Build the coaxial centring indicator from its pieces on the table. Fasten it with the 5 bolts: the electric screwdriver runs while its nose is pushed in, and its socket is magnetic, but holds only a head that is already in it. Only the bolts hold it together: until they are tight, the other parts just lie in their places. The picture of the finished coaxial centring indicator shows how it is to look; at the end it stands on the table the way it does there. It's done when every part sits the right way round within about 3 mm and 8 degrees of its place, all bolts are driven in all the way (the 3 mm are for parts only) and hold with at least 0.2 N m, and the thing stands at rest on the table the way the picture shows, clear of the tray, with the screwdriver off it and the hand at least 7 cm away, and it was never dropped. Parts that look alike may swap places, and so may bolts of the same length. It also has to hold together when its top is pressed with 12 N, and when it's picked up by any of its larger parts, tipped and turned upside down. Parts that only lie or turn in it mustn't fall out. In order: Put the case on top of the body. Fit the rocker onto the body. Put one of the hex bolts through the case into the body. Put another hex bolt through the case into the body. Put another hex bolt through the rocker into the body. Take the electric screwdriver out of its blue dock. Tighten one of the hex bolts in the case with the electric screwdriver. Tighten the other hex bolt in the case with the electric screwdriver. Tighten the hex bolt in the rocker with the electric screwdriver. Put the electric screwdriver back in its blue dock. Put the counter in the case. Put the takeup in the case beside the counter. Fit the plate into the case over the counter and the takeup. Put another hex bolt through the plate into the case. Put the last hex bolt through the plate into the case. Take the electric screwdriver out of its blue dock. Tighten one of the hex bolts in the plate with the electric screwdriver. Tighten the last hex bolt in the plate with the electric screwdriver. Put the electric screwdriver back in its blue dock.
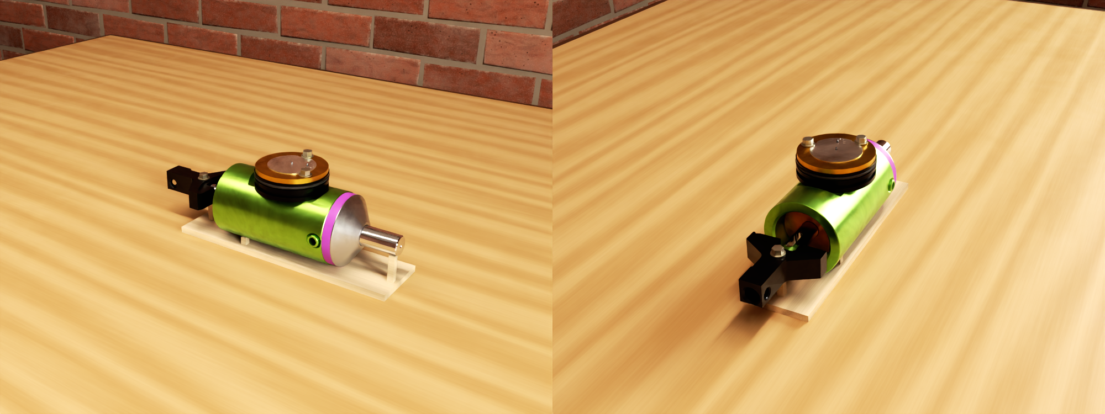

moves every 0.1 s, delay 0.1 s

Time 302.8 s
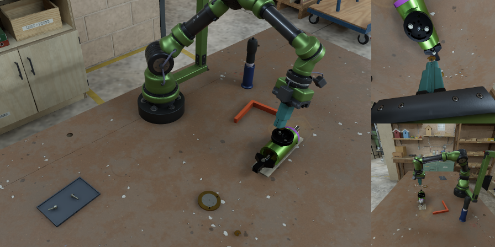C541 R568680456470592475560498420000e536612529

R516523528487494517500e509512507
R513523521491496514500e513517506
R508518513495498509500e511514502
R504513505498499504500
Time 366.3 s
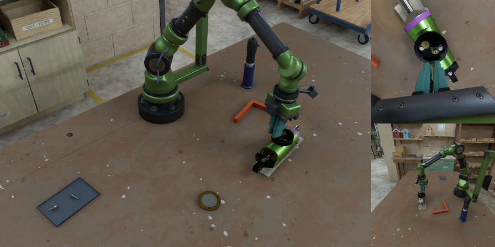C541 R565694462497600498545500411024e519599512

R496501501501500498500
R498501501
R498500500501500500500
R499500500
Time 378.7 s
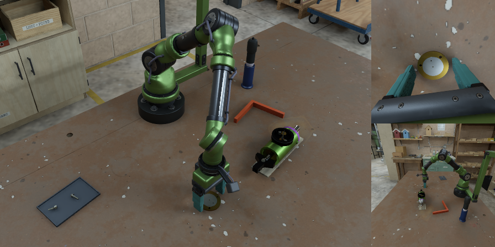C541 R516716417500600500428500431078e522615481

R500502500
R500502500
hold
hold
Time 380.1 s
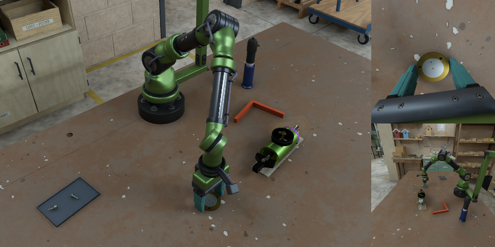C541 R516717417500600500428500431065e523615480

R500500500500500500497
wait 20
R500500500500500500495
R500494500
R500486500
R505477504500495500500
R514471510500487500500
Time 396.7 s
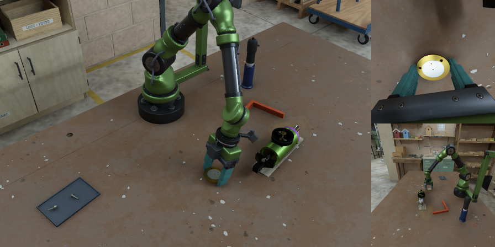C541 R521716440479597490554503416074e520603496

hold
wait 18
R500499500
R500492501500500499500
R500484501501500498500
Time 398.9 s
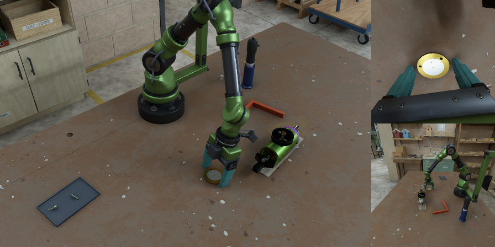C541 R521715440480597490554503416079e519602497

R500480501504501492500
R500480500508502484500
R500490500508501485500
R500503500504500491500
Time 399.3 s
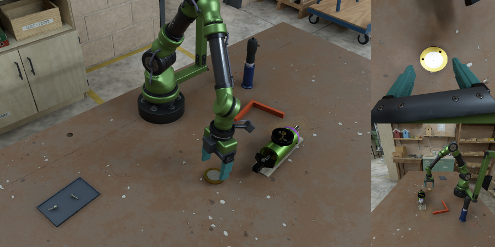C541 R521708440496600499553501415079e508597495

R501509500502500496500
R500507500
R500504500
hold
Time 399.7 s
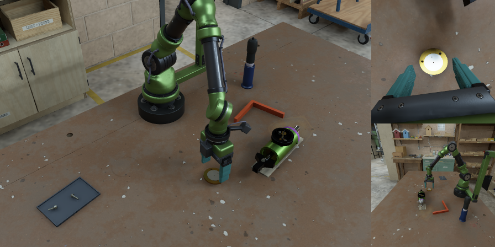C541 R521711440500600500553500415079e508598493

hold
hold
hold
hold
R501500500
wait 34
R500503500
R500508499500499500500
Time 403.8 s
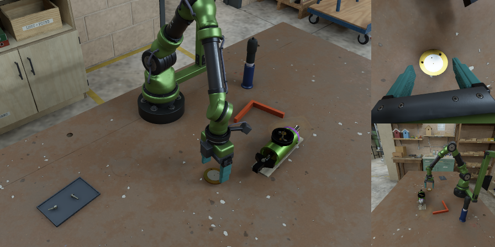C541 R521711440500600500553500415079e508598492

R500512499
R500511499
R500508500
R500505500
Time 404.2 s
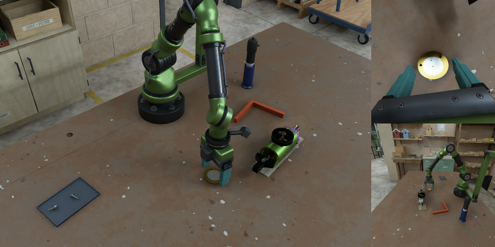C541 R521716440500600500554501416079e510600490

R501503500
R501502500
hold
R500501500
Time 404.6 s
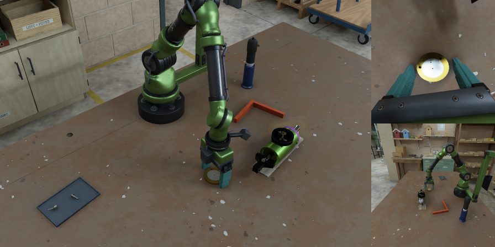C541 R522717440500600500554500416079e510601489

R500501500500500500497
hold
hold
R500499500500500500497
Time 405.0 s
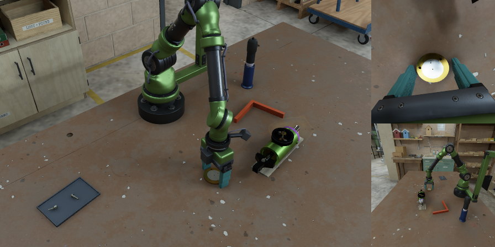C541 R522717440500600500554500416076e510601489

hold
R500500500500500500497
hold
R500500500500500500497
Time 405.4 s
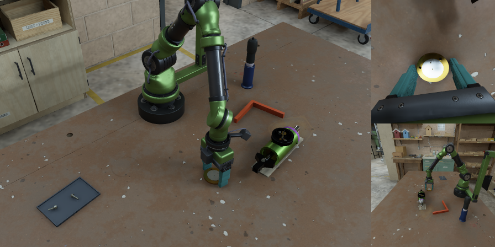C541 R522717440500600500554500416070e510601489

hold
R500500500500500500497
hold
R500500500500500500497
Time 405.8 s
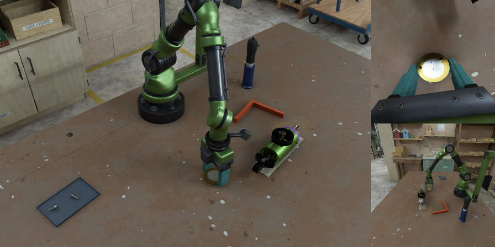C541 R522717440500600500554500416065e510601489

hold
hold
R500500500500500500508
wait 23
R500500500500500500504
R500494500
R500486500
R507476501500498500500
R516468503500495500500
R528466507501492500500
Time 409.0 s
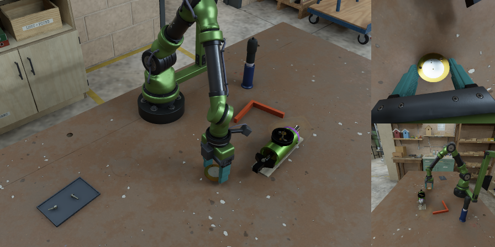C541 R523710440500600500556500417065e508597495

R539469511502490499500
R544474515502488499500
R544477519502487499500
R544480523502486499500
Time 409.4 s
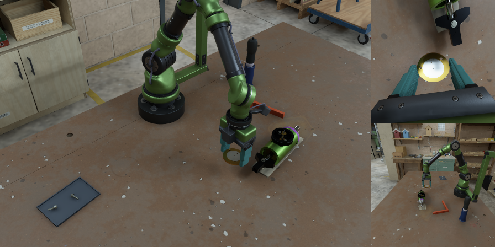C541 R540697446500600503568502427065e508595500

R545482525501485498500
R546486526501485498500
R547490526502486498500
R545496524502487498500
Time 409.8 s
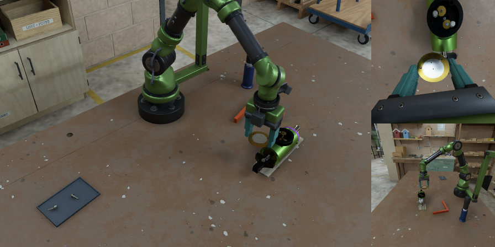C541 R559690456502600505582501443065e512596503

R540501520502488498500
R528507514501491499500
R515510508
R505509503500499499500
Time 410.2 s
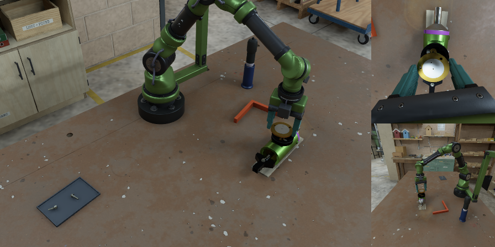C541 R574692464502600507590501457065e518600503

R501506501
R500503500
hold
hold
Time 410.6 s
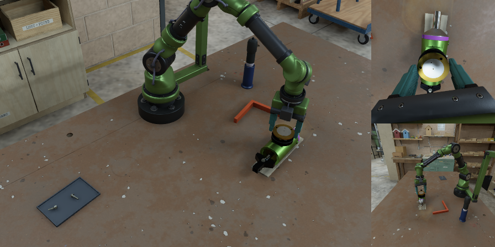C541 R574694464503600507590500457065e519600503

R499500500
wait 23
R500500500
R500502501501500501500
R500504502
R501504501
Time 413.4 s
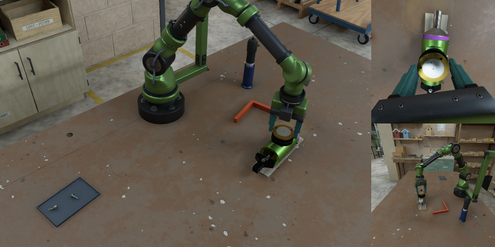C541 R574695465502600508590502457065e519601503

R501504501
R500505501
R500504501
R500502500
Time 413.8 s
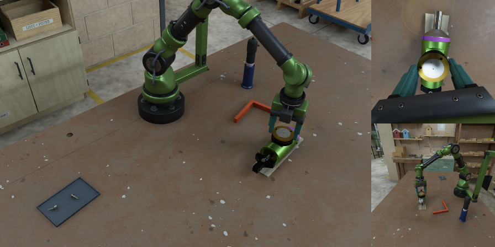C541 R574697465502600508590501457065e520601503

R499502500
hold
hold
hold
hold
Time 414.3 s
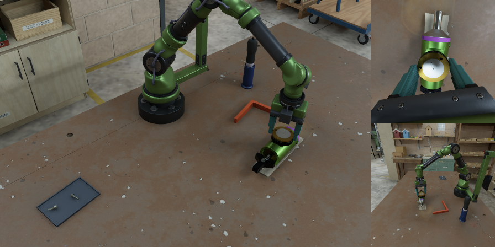C541 R574697465503600508590501457065e520601503

hold
R500501500500500501490
R500500500
R500500500501500500514
R500500500501500500508
hold
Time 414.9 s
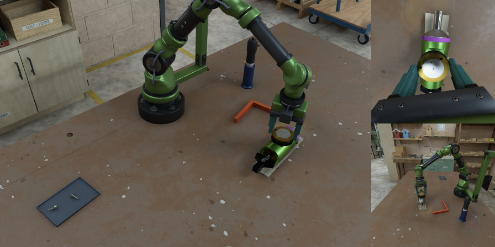C541 R574697465503600508590501457065e520601502

hold
hold
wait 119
R500499500
R500493500
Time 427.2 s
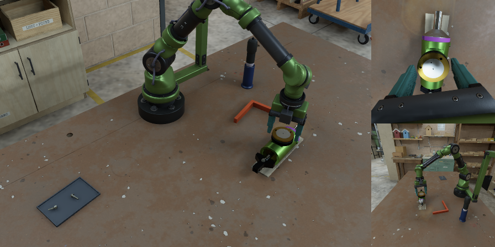C541 R574697465502600509590502457073e520601502

R500484499500500500460
R490479494499497500460
R477478487499494500460
R464482480500491500460
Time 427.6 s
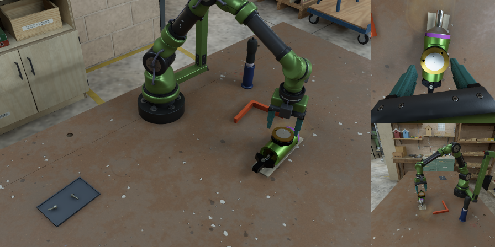C541 R570689462502600508592501461056e515598503

R457488477500489500463
R453494474500487500500
R453497473500486500500
R453500472500486500500
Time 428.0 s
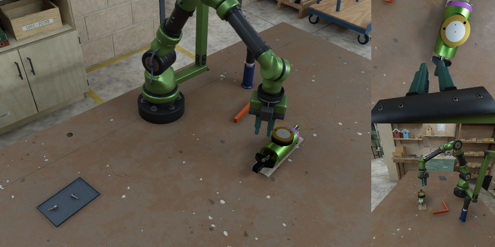C541 R551685452501600508598501478019e506594501

R454503471499486500500
R453505471499485501500
R453506470500484501500
R451506471500484500500
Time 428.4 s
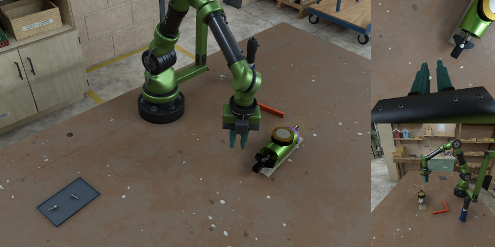C541 R531687439499600507600501500019e500593497

R450506474500485500500
R449506477500485500500
R449507478499485501500
R449506482499484501500
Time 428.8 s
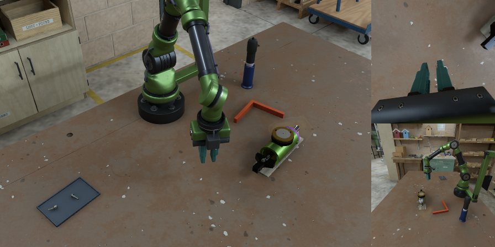C541 R509690429498600507598500522019e495594491

R449505487500484500500
R448506491500485500500
R446507493500485500500
R445506495500484501500
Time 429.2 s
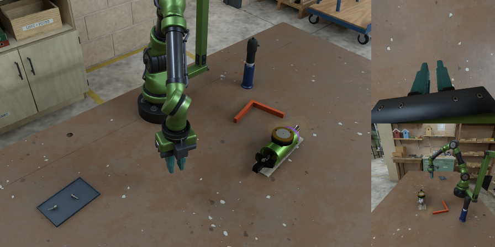C541 R487692425497600506590500543019e488594487

R445505497500484501500
R445505501500485500500
R445506504500485500500
R445508504501485501500
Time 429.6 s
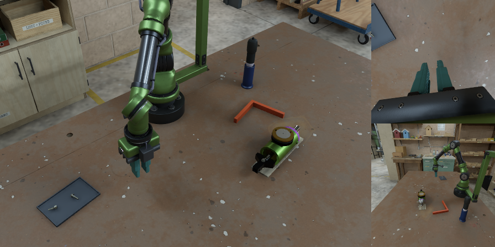C541 R463695425496600505578500562019e481595485

R446509503501485501500
R445511502500486500500
R445513499500487500500
R446514496500488501500
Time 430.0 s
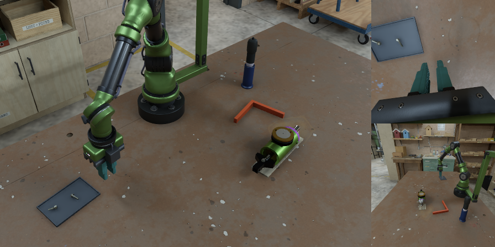C541 R440699426494600505564500577019e472598480

R448514493500488501500
R454516493500489501500e481518480
R461519495500492501500e488520479
R474517497500495501500
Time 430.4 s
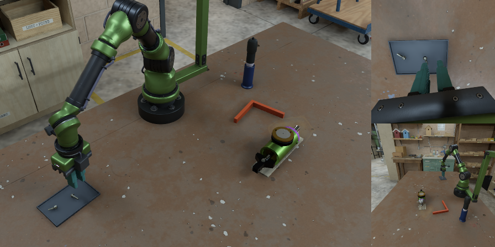C541 R420706423493600504551500586019e463606472

R487514499500497500500e497511489
R496509500
R499505500
hold
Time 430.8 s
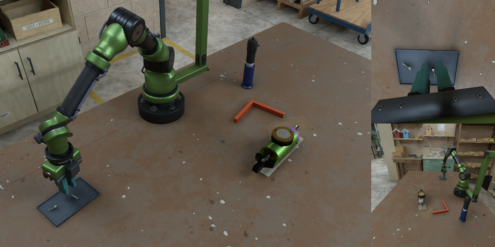C541 R416711423493600504549500587019e462609468

R500502500
hold
hold
hold
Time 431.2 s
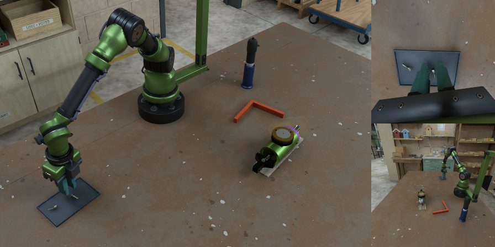C541 R416711423493600504549500587019e462609468

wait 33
R500502500500500500496
R499506499500501500500
R499509498
R499509498500501500506
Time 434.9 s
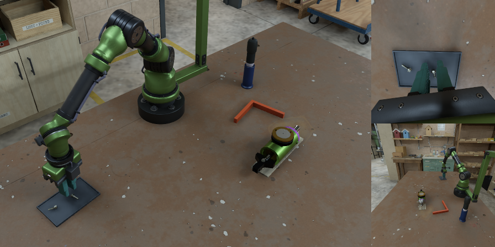C541 R416713423493600504550500587018e461610467

R500508499
R500507500
R501505500
R500504500
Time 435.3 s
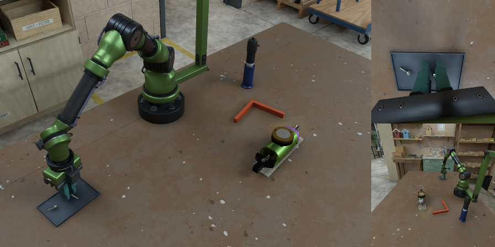C541 R416716422493600504550500587015e461612466

hold
hold
R500501500500500500485
hold
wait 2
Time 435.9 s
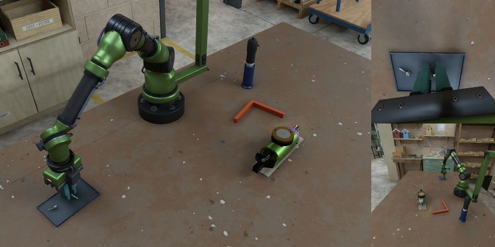C541 R416717422493600504550500587010e461612466

hold
hold
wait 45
R500498501
R500490501
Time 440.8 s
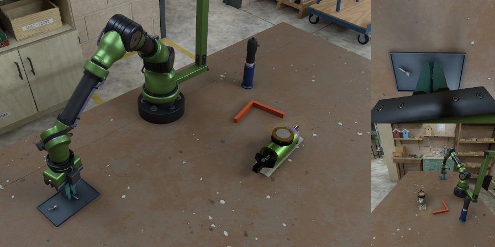C541 R416716423493600504550500587008e461612466

R503479501
R511470501498498502500
R523468503497496503500
R537472505495493505500
